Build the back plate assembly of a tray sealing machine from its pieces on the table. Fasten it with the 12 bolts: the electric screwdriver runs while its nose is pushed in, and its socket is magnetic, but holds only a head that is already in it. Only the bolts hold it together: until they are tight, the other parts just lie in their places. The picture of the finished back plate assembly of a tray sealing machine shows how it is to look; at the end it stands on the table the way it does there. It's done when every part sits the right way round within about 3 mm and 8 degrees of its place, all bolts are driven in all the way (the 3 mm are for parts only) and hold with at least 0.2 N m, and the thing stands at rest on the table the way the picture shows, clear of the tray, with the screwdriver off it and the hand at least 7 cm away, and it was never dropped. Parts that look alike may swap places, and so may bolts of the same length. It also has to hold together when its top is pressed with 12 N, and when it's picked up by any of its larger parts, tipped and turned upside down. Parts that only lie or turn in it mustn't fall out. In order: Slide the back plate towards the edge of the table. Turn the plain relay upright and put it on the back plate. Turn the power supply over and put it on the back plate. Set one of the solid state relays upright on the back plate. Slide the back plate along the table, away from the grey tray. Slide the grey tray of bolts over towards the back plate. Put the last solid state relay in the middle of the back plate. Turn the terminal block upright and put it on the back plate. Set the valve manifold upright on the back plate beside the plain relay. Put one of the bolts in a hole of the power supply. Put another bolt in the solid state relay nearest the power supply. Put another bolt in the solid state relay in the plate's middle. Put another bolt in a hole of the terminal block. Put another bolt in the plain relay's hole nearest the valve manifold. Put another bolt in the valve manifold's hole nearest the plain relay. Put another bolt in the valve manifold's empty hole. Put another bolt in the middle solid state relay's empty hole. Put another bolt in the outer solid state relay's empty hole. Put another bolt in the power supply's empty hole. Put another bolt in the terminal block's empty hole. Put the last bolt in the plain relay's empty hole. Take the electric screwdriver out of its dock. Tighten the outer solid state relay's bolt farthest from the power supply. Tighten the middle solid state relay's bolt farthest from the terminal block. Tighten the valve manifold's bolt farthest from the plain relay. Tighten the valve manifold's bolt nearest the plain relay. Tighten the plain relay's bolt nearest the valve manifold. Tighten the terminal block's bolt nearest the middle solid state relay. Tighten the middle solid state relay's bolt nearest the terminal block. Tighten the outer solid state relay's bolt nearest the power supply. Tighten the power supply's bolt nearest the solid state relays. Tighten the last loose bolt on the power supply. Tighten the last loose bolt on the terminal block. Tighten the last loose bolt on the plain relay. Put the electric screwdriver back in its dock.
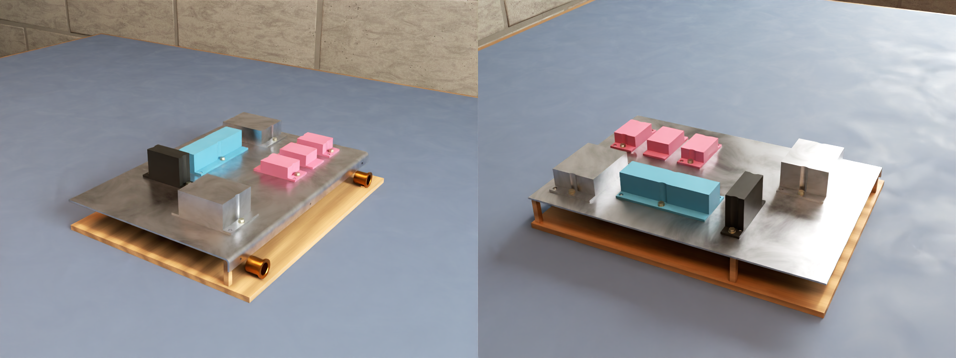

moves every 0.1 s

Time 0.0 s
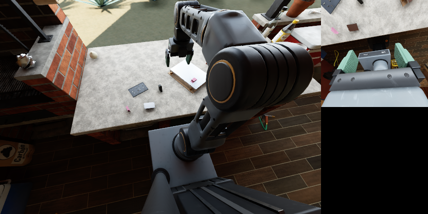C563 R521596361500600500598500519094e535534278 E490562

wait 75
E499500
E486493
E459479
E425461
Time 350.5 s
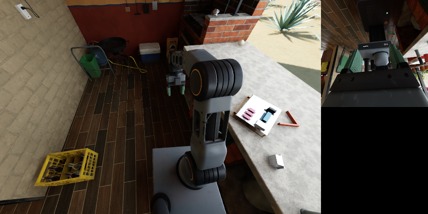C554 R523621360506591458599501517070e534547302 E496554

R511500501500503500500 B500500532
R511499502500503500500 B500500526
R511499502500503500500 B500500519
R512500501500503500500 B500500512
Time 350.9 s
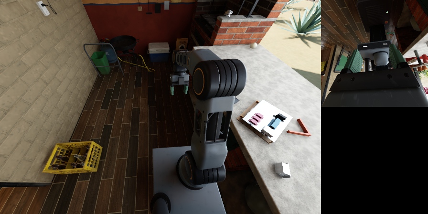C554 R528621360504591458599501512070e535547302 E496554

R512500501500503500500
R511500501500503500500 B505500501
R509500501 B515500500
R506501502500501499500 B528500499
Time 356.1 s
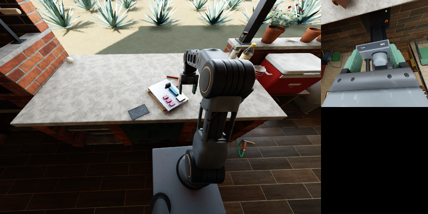C554 R539621361501591458600500503070e539547303 E496554

R488500500500497500500 B500499488
R488500500500497500500 B500499494
R489500499500497500500
R490500499
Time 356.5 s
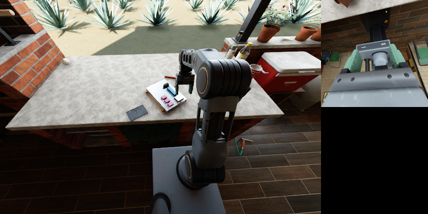C554 R534621361503591458600500507070e538547302 E496554

R494500500500499500500
R497500500
hold
hold
hold
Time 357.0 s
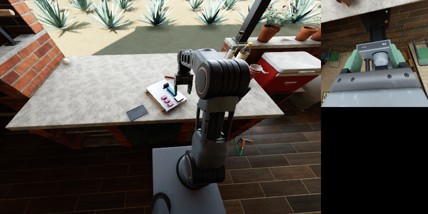C554 R533621361503591458600500508070e537547302 E496554

hold
hold
B500500500
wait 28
B506500500
B519500499
B534500500
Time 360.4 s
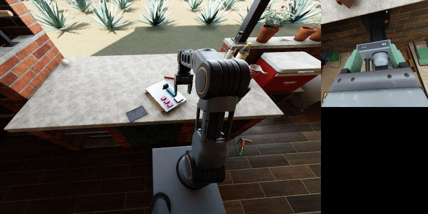C554 R533620361503591458600500508070e537547305 E496554

B546500502
R498500501 B552501503
B552501502
B546501500
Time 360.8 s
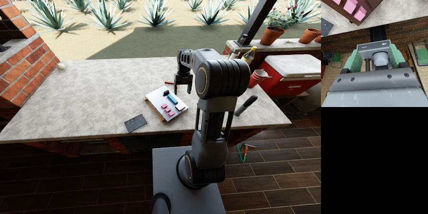C554 R532621361503590458600500508070e537547302 E496554

R502500499 B534501498
B518501499
hold
hold
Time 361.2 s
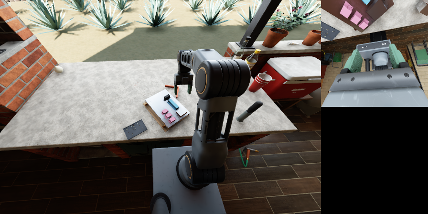C554 R533621361503590457600500508070e537547302 E496554

R501500500
hold
hold
hold
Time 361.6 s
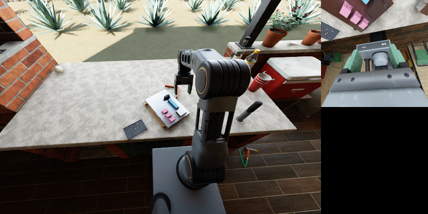C554 R533621361503591458600500508070e537547302 E496554

hold
R499500500
hold
hold
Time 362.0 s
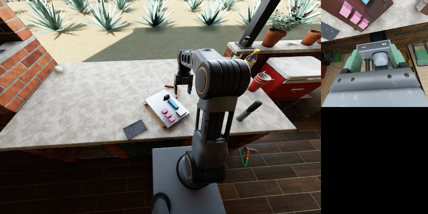C554 R533621361503591458600500508070e537547302 E496554

B500500500
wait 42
R500499500
R501497500
R503495499501501500500
R507496498502502500500
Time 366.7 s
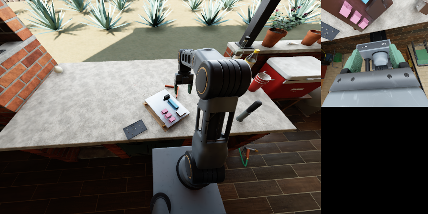C554 R533620360503591458600500507070e537546302 E496554

R514500497503504500518
R523508495504506500500
R530514493506507500500
R534520492508508500500
